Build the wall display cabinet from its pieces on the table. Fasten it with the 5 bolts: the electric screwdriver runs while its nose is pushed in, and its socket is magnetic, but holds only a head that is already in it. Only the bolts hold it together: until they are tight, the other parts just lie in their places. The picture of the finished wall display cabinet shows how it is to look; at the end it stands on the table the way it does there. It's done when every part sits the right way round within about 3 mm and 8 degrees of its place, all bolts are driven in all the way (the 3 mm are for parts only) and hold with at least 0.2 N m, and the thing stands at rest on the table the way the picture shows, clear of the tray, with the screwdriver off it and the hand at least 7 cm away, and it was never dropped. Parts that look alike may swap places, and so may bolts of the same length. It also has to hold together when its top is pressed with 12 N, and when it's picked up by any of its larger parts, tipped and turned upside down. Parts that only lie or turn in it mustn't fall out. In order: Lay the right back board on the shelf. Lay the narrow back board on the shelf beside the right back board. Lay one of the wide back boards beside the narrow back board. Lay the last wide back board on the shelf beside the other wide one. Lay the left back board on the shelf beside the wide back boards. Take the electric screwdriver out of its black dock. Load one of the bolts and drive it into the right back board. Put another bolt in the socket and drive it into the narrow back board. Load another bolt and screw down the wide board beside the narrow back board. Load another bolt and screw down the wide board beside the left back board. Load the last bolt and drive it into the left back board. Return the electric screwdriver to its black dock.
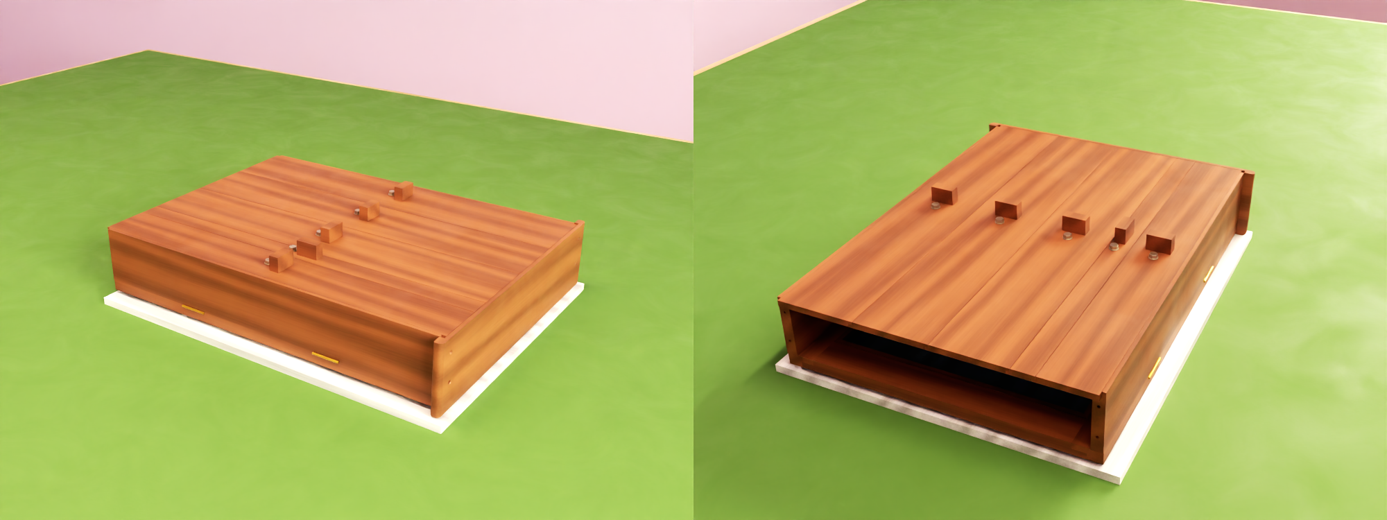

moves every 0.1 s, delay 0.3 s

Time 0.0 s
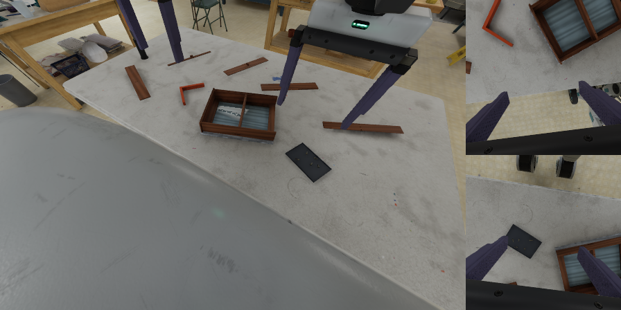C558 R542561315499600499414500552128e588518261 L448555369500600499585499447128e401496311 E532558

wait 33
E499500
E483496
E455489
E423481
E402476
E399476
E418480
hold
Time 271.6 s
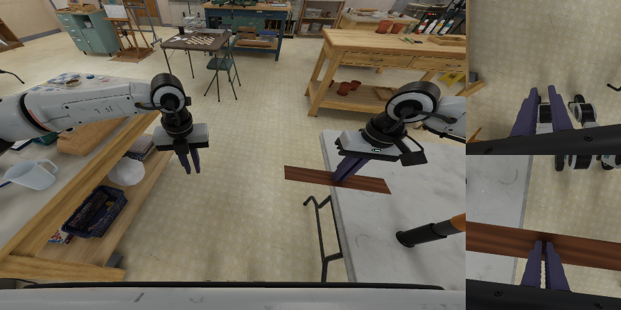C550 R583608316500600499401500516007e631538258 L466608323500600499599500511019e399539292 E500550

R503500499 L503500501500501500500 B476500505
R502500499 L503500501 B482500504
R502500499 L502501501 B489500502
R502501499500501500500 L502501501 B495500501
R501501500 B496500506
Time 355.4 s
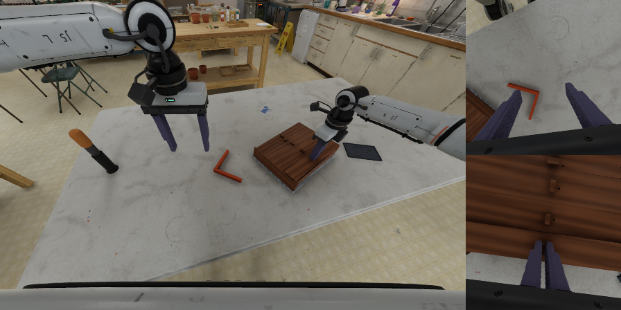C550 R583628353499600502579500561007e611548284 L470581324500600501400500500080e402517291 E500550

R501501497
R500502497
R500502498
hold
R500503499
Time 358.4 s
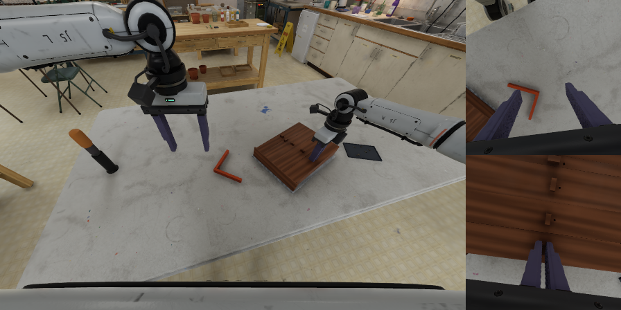C550 R583630352499600502579500561007e611549283 L470581324500600501400500500080e402517291 E500550

hold
R500499500
R500498500
R500494500
R500486500
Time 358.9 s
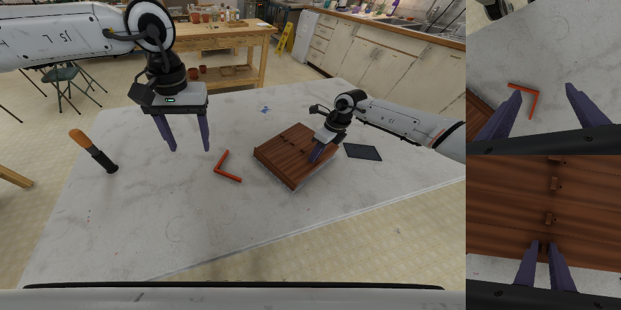C550 R583630352499600502579500561019e611549283 L470581324500600501400500500080e402517291 E500550

R501481500
R501481500
R500486500
R500493500
R500498500
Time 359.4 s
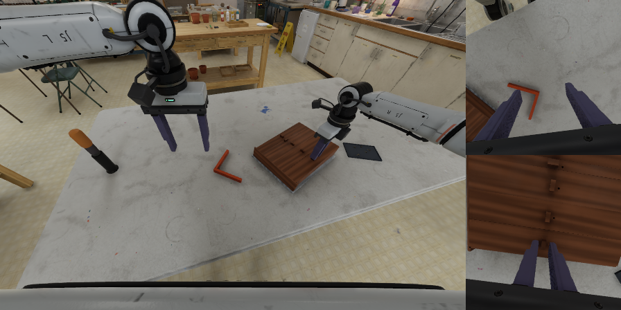C550 R584624352499600502579500561019e612547283 L470581324500600501400500500080e402517291 E500550

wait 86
L497500501500502501500
L492500502500505501500
L484500505500510501500
L476500507501516501500
L465500509501523501500
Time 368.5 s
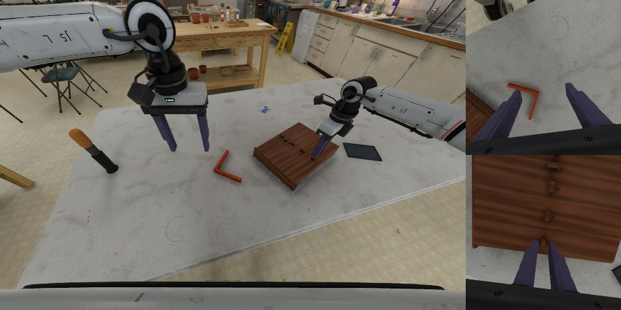C550 R583621352499600502579500561019e612546283 L470581324500600501400500501080e402517291 E500550

L455502510501528502503
L451502512501531502500
L450501514501532503500e477505481
L450500515501533503500
L450499515501533503494
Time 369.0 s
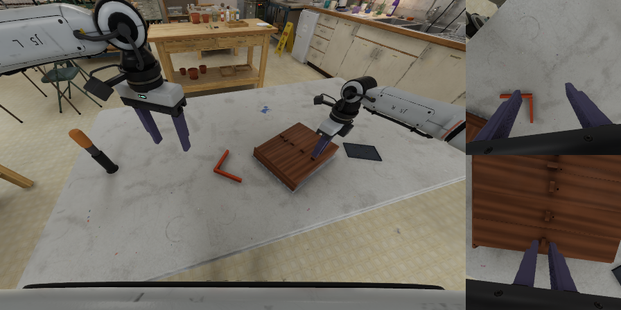C550 R583621352499600502579500561019e612546283 L454582328498600503406498535080e392520285 E500550

L450500514500533504500
L449501515500533504500
L450500514500532504500
L452499512500531504500
L453500512500531505500e492500489
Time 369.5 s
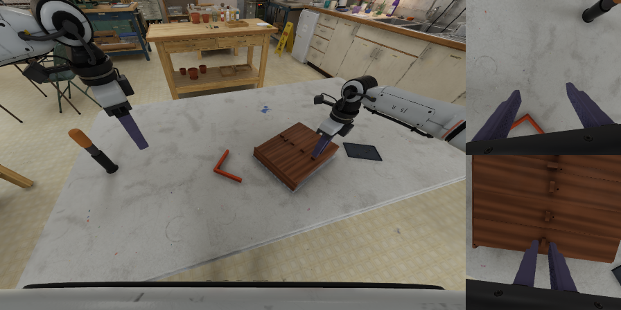C550 R583621352499600502579500561019e612546283 L427582335497600506444493583081e381523275 E500550

L452501514500532505500
L450500515499533505500
L449501516499533505503
L450500516499533506500
L452499514499532506500
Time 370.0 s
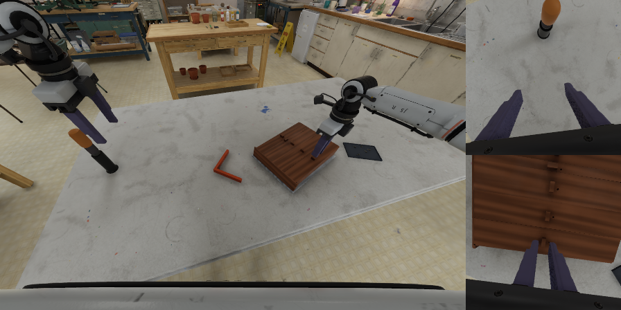C550 R583621352499600502579500561019e612546283 L400582342494599509501491600078e375525269 E500550

L457500512499529505495
L464501511499524505500
L473500508500518504500
L482500505500511503505
L490500502500506502514
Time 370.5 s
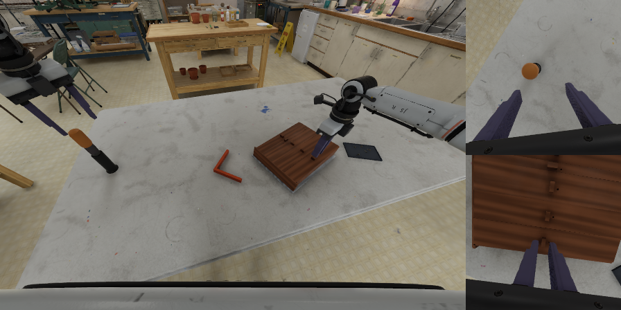C550 R583621352499600502579500561019e612546283 L372582349492599511557496582081e375526269 E500550

hold
hold
hold
L500500500500500500489
hold
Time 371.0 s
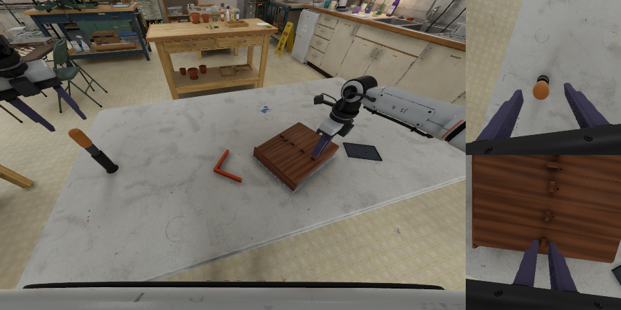C550 R583621352499600502579500561019e612546283 L363582352490599512573499569076e376527270 E500550

hold
hold
hold
hold
hold
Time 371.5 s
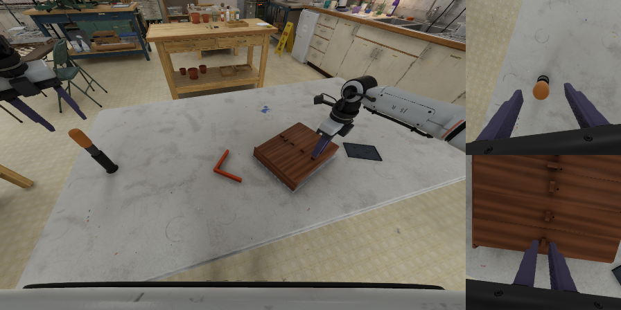C550 R583621352499600502579500561019e612546283 L363582352490599512572499569076e376527270 E500550

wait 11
L499504500
L498509499500500500492
L497516498
L496522497500500500483
L497528498
L499531500500500500496
L500530500
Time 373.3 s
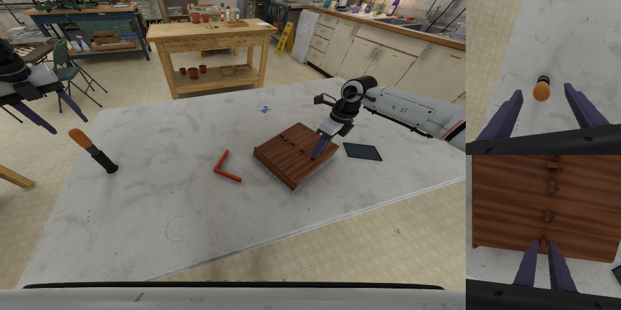C550 R583621352499600502579500561019e612546283 L363586351489599512572499569076e375528269 E500550

L500528500
L500522500e500504500
L500515500
L500507500
hold
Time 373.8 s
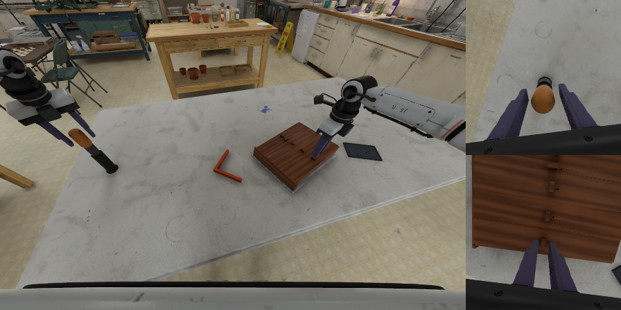C550 R583621352499600502579500561019e612546283 L362602351489599512572499569056e374534268 E500550

hold
L500499500500500500460
L500499500500500500460
L500500500500500500460
hold
L500500500500500500460
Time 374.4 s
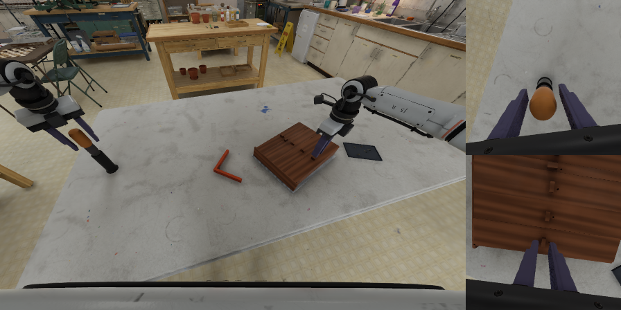C550 R583621352499600502579500561019e612546283 L362606351489599512572499569056e374534268 E500550

L500500501500500500490
L500500501500500500490
L500500500500500500490
hold
hold
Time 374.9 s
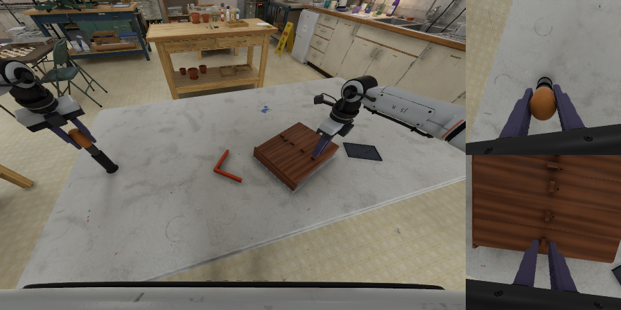C550 R583621352499600502579500561019e612546283 L362606351489599512572499569037e374534268 E500550

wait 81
L500498500
R499500499 L500494501
R498499497500498500500 L500486501
R497498495500496500500 L501476500
R496498494500495500500 L501467500
R495498493500495500500 L500460500
R494497492500494500500 L500456500
R493497489500492500500 L501455499
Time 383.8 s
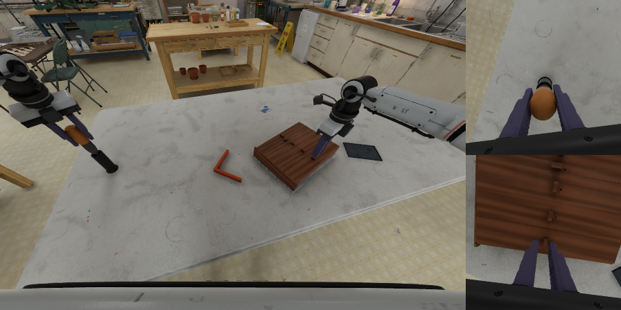C550 R583620351499600502577500563019e613545282 L362600351489599512572499569037e374532268 E500550

R491497487500490500500 L505458497501498500500
R490496487500490500500 L511464495501496500500
R489495486499489500500 L519472493500494499500
R489496484499489500500 L529479490501492498500
R488495483500487500500 L538486487501489498500
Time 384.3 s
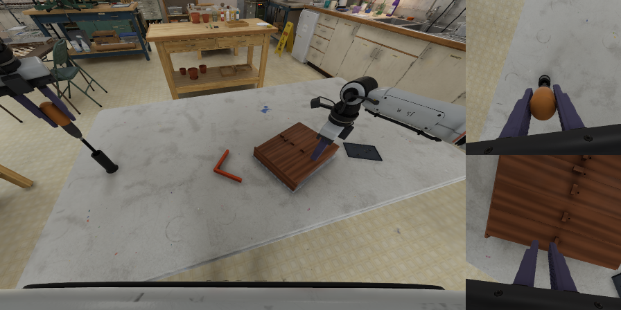C550 R579619346499600502568499573019e615545280 L363578350490599513572499570037e375525269 E500550

R487494481500486500500 L543491483501487498500e496495492
R486494481499486500500 L547494482501486498500
R487495483499487500500 L548496482502485498500
R489495485499488500500 L549497482502485497500
R490495487500489500500 L549496482501485497500
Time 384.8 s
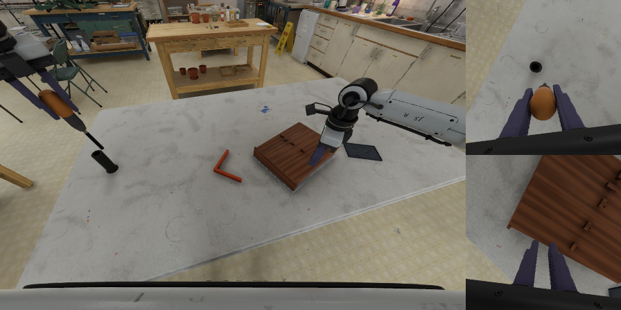C550 R573616337499600502549499587019e618544277 L380568344489599513559496581037e374522265 E500550

R490495487500490500500 L550495482501485497500
R491496487499490500500 L549496482501485497500e508491508
R492496489499491501500e501496499 L549497482501486497500
R493497491499493501500 L549496483501486498500
R494498492500494500500 L546496484502487498500
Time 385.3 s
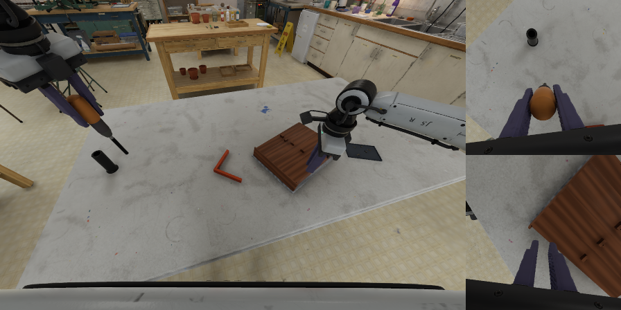C550 R567613329499600501528499596019e619543276 L406566335489599513533491594037e375520266 E500550

R495499493500495500500 L538497486501489498500
R496498495500496500500 L528497489501492498500
R498499497 L518497493501495498500
R499500499500499500500 L510498496500497499500
L504498499
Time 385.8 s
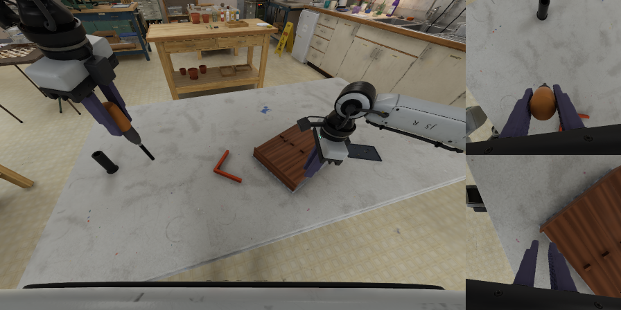C550 R563612324499600500515500599019e620542275 L431565326489599513509488599037e381515273 E500550

hold
L500499500
hold
hold
hold
